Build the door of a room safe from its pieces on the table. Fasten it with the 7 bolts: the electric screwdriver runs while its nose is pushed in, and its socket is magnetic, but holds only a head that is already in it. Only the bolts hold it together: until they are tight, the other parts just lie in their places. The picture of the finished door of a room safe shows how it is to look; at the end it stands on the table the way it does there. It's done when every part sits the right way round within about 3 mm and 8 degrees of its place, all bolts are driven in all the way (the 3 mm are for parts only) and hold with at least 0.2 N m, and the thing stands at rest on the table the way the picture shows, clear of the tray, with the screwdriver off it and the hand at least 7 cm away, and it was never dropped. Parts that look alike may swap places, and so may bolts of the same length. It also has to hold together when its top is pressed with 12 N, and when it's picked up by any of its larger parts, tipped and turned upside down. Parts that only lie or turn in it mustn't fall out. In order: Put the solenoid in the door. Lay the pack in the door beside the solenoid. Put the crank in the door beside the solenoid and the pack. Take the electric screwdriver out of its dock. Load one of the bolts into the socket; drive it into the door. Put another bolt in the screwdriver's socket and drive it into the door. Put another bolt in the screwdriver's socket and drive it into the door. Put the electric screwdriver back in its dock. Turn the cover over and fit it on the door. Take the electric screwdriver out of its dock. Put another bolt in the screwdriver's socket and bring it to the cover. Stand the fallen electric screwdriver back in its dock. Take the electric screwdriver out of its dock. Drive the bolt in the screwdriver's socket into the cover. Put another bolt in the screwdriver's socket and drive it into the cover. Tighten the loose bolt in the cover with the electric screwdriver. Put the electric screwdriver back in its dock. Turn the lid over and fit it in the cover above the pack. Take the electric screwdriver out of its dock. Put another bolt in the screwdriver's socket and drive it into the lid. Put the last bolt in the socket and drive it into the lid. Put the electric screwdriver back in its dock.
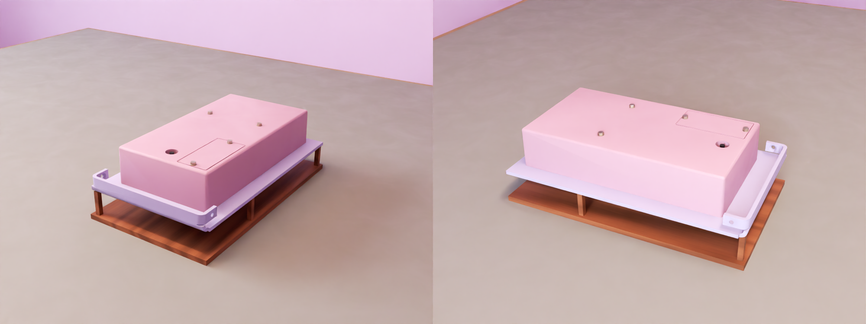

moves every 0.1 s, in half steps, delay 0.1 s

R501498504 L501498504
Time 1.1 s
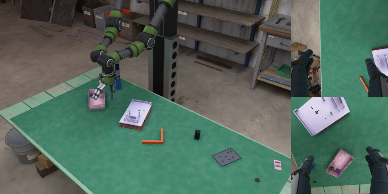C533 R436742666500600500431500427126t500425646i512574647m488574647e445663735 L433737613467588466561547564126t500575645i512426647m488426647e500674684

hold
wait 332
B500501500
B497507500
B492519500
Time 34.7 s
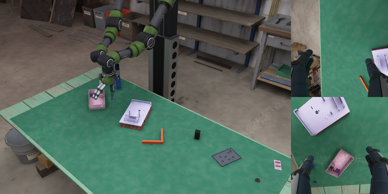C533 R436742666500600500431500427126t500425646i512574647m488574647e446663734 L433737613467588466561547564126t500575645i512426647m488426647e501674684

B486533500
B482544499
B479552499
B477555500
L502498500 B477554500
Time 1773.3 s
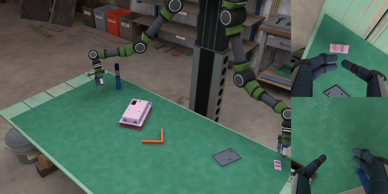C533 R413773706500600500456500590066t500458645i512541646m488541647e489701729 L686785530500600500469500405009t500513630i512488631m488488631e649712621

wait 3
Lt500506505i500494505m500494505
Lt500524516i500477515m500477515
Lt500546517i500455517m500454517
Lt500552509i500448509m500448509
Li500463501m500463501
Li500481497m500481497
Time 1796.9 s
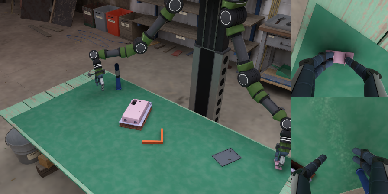C533 R415773705497600499452500588066t500458645i512541646m488541647e493703729 L686799530499600500469500405027t500522644i512478646m488478646e653708615

R557492463490464525500 L450440532507504528500
R564492459489460527500 L434446539510506534500
R567492457487458526500 L421456543512506537500
R565492455487458526500 L415464546512506537500
R563492456487456526500 L410468547512506537500
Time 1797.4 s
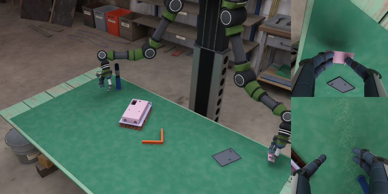C533 R427771696480597487429495571066t500458645i512541646m488541647e509713728 L672788538477597507466499406027t500522644i512478646m488478646e649712622

R561492456487458526500 L408472551512506537500
R561492456487456526500 L406472550512506537500
R560492458487458526500 L406474550512506537500t500488496
R560492458485456526500 L406474548512506537500
R560492458485458526500 L406476546511506539500
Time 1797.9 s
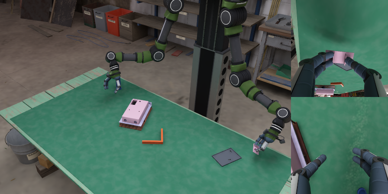C533 R438770687469591472414485548066t500458645i512541646m488541647e524718728 L653783547455588516462497407027t500522644i512478646m488478646e645716628

R561492456485456526500 L408478547511506539500
R561492456485458526500 L410480547511506539500
R559492456485456526500 L410480549512506537500
R559492456485458526500 L412480549512506537500
R559490454485456526500 L412480547510506536500
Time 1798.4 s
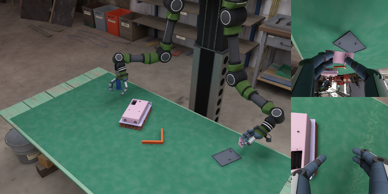C533 R449768678464582455407474526066t500458645i512541646m488541647e535721730 L636779556437574523460495409027t500522644i512478646m488478646e641718634

R561490456485456526500 L412480547510506536500
R561492456484456524500 L410482547510506536500
R561492456484456524500 L410482549511506539500
R561492456484458524500 L410482549511506539500
R561492456483458525500 L408482551511506539500
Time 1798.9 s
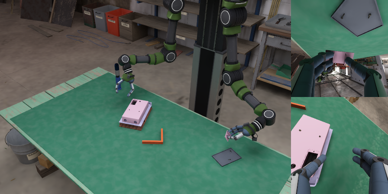C533 R460766668467571437409460502066t500458645i512541646m488541647e544722732 L618775565422555531458491410027t500522644i512478646m488478646e636720639

R559492456483456525500 L408480551512506537500
R559492456484456524500 L406480550512506537500
R559492456484456524500 L406478550510506536500
R559494456484456524500 L406478550510506536500
R558494458484456524500 L406478550510506536500
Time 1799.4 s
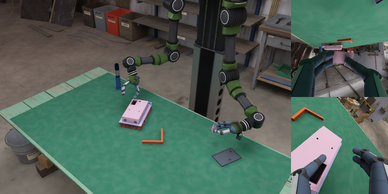C533 R472765659477559422419444482066t500458645i512541646m488541647e550722734 L599771574413532538456487411027t500522644i512478646m488478646e632721645

R558492458482456523500 L406480548512506537500
R558490458482456523500 L404478548512504537500
R558490458482456523500 L404476546512504537500
R559492456482456523500 L406476546512504537500
R557492455482456523500 L408478547512506537500
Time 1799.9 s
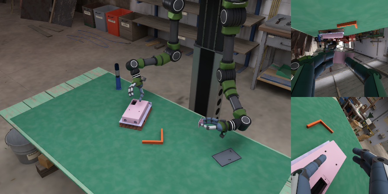C533 R484763650494546412437430467066t500458645i512541646m488541647e552722735 L581766583410508543456483412027t500522644i512478646m488478646e629721649

R555492453482456523500 L408480547512506537500
R555490453482456523500 L410480547510504536500
R555490453482458521500 L415482544510504534500
R555490453482456521500 L422484541509504530500
R555490453482456521500 L433486535508504526500
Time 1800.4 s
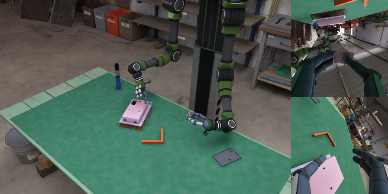C533 R495761640514536408459417461066t500458645i512541646m488541647e550722734 L563762592413483546457480412027t500522644i512478646m488478646e628721649

R557490453482456523500 L444488531506502521500
R557488453482456523500 L457492525505502517500
R557488453480458523500 L470494519504502513500
R557490453480456521500 L481496513
R559490454480456521500 L491496506501500504500
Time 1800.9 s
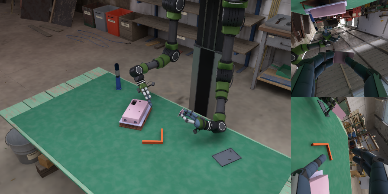C533 R507759631536528411484408464066t500458645i512541646m488541647e547722732 L554760596416472547458478412027t500522644i512478646m488478646e626721647

R557490453480456521500 L497498504
R559490454480458521500
R557492453480458521500
R557492453480456521500
R557492453480456521500
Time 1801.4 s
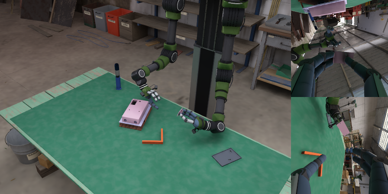C533 R518757621558524422506403476066t500458645i512541646m488541647e543721726 L554760597416471546459478412027t500522644i512478646m488478646e626721647

R557490453480456521500
R557490451480458521500
R557492451480458521500
R557492451480458521500
R557494453480458521500
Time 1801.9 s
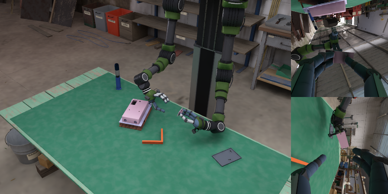C533 R530756612575523438525403494066t500458645i512541646m488541647e539720718 L554760597416471546459478412027t500522644i512478646m488478646e626721647

R554496459480462519500
R549498466483466515500
R541500473488476512500
R534502480493486507500
R525502486
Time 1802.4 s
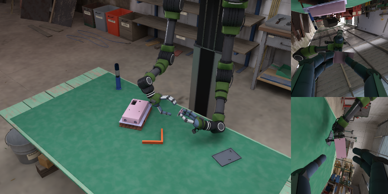C533 R540756605584526453534407510066t500458645i512541646m488541647e537718710 L554760596416471546459478412027t500522644i512478646m488478646e626721647

hold
R508500499
hold
hold
hold
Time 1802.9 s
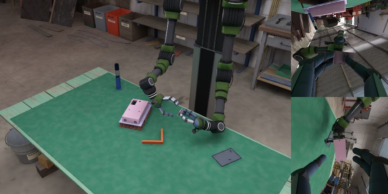C533 R541756604584526453534407510066t500458645i512541646m488541647e537718710 L554760596416471546459478412027t500522644i512478646m488478646e626721647

hold
hold
R500498502
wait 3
Rt500498501i500503501m500503501
Rt500489503i500511502m500511502
Rt500479503i500522502m500520502
Rt500474500i500524500m500522500
Ri500521498m500521498
Rt500488498i500513498m500514498
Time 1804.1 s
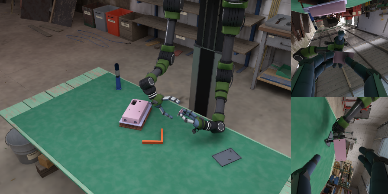C533 R541756604584526453534407510113t500434648i512564648m488563649e537718710 L554760596416471546459478412027t500522644i512478646m488478646e626721647

Rt500494498m500508498
hold
hold
hold
hold
hold
hold
hold
hold
hold
hold
hold
hold
hold
hold
hold
hold
hold
hold
hold
Li500510497
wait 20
R504500501t500505500i500496500m500495500
R515502495t500513500i500488500m500487500
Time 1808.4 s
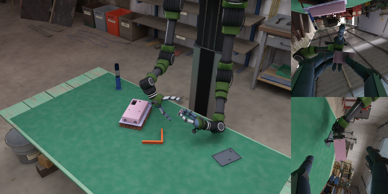C533 R541756604584526453534407510126t500427645i512573647m488572647e537718710 L554760596416471546459478412027t500522644i512478646m488478646e626721647

R527502486502498500500t500512500m500488500
R527502486t500512500i500490499m500489500
Rt500512500i500490500m500488500
Rt500512500i500489500m500488500
Rt500512500i500488500m500489500
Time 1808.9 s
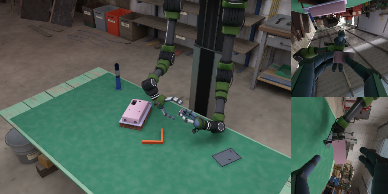C533 R545757602585527454535407510086t500449646i512553647m488550647e538718708 L554760596416471546459478412027t500522644i512478646m488478646e626721647

Rt500512495i500489499m500488495
Rt500512490i500489493m500488490
Rt500513485i500488488m500487485
Rt500511489i500488486m500489489
Rt500506494i500489491m500495494
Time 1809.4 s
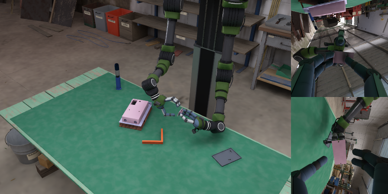C533 R545757602585526454534407510049t500467632i512534635m488531633e538718708 L554760596416471546459478412027t500522644i512478646m488478646e626721647

R504500501t500503498i500496495m500497498
R518502493t500503499i500497498m500497499
R531506485502500502500t500502499m500499499
R535506484t500504498i500497499m500498499
R531506485502500502500t500506498i500495499m500496499
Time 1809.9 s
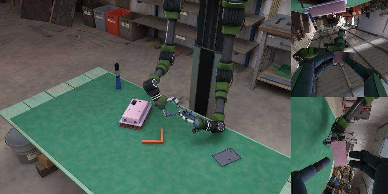C533 R549758600585527454535407509038t500473629i512527630m488528630e539717707 L554760596416471546459478412027t500522644i512478646m488478646e626721647

Rt500505498
Rt500498501i500501501m500500501
Ri500502501
Rt500502502i500497501m500497501
R502498502i500495500m500495500
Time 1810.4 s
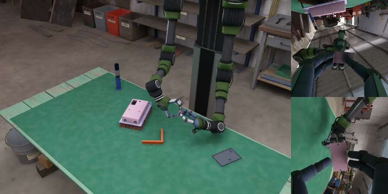C533 R551758599584528454535407509035t500474629i512526631m488526631e539717707 L554760596416471546459478412027t500522644i512478646m488478646e626721647

Rt500505500i500495500m500495500
Rt500505500i500495500m500495500
Rt500501500i500499500m500499500
Rt500503498i500498499m500498499
L499498504
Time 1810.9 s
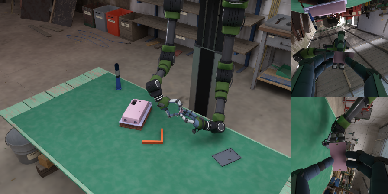C533 R551758599584528454536407509025t500479629i512521631m488521631e539717707 L554760596416471546459478412027t500522644i512478646m488478646e626721647

Rt500505498i500496498m500496498
Ri500495498
Rt500506498m500495498
hold
Rt500507497i500494498m500494498
hold
Rt500508496i500493497m500493497
hold
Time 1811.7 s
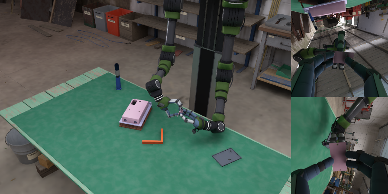C533 R551758599584528454536407509025t500479629i512521631m488521631e539717707 L554760597416471546459478412031t500524644i512476646m488476646e626721647

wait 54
Lt500490497i500508498m500507498
Lt500496499i500503499m500503499
Lt500501500i500499500m500499500
Lt500502500i500498500m500498500
Lt500503500i500497500m500497500
Lt500504500i500496500m500496500
Lt500508500i500493500m500493500
Lt500507501
Li500495500
Lm500498500
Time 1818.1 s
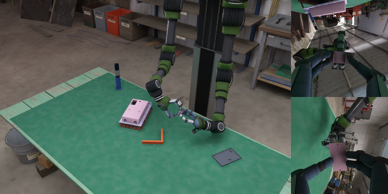C533 R551758599584528454535407509025t500479629i512521631m488521631e539717707 L554760597416471546459478412045t500532645i512470646m488469646e626721647

Lt500501501i500498501
hold
R497498504 L502500500t500501500
R484494511 L516504493498500498500t500501500
R464490522502500502500 L535510484495502495500
R440490540508500514500 L553512479484504485500
R422492559514500525500 L564512481476508475500
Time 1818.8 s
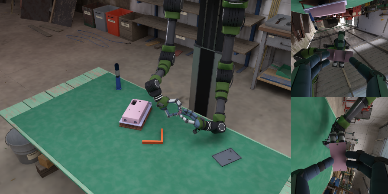C533 R548758600584529454536407508025t500479629i512521631m488521631e538718708 L557761595416473547458477412048t500533645i512468647m488468646e626721646

R412498574520502534500 L570508484467510468500
R408504585524502539500 L575508487464510465500
R407506591525502543500 L577508487462510463500
R406508593527502543500 L577510487464512463500
R406508595527502543500 L579508490464512461500
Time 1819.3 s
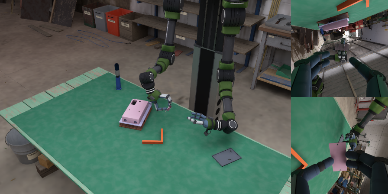C533 R530758615574553459557418496025t500479629i512521631m488521631e539719714 L571764592416502555447469421048t500533645i512468647m488468646e629721648

R408510595527502543500 L579506492464512463500
R409512600527502543500 L580504494462512463500
R411512600526502545500 L578504496462512463500
R409514600526502545500 L576506497462512463500
R408516597526502545500 L576508497462510461500
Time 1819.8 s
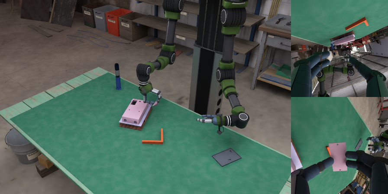C533 R512761633554578469578439482025t500479629i512521631m488521631e541720720 L586766590425537556434466433048t500533645i512468647m488468646e629722652

R407518599527502543500 L576508497464510461500
R407518599527502543500 L576506497464512461500
R407520601527502543500 L576504497464512463500
R407522599526500545500t500508497 L576504497462512463500
R410528596526500545500 L576504497462512463500
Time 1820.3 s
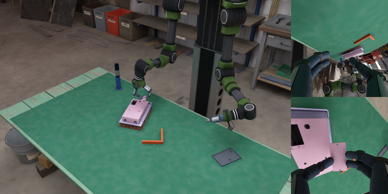C533 R493765652529594484591468473025t500479629i512521631m488521631e543721726 L601769589443567547421470447048t500533645i512468647m488468646e629722656

R417536589525500543500 L575506499462512461500
R434546572522502536500i500493497m500493497 L575508499464512461500
R454556553519502530500 L575508499464512461500
R472556532513500521500 L575508499464510463500
R487548516 L573508499462510463500
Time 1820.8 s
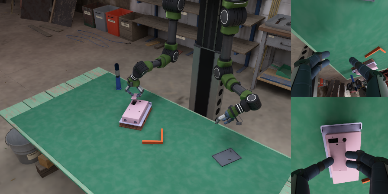C533 R478773667504600498595495469025t500479630i512520630m488520630e546722730 L617771588466589531411480460048t500533645i512468647m488468646e627722661

R495532507 L574508497462510463500
Rt500509495 L571508498464512463500
R501506504500500502500 L565508497467510466500
R502502502 L557506498473508471500
L545504498478506476500
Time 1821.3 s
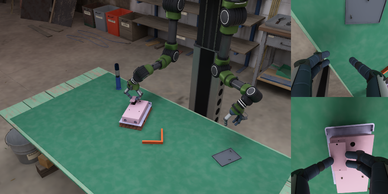C533 R477779669501600500595499470025t500479630i512521630m488521630e547722731 L631773587490599509405493469048t500533645i512468647m488468646e624721669

L533502500485506483500
L520502500490504488500
hold
hold
hold
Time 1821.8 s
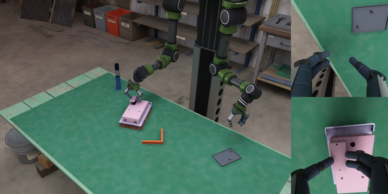C533 R477779668500600500595500470025t500479630i512521630m488521630e547722731 L636774586500600501404500473048t500533645i512468647m488468646e623720671

hold
hold
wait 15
Ri500494498
hold
hold
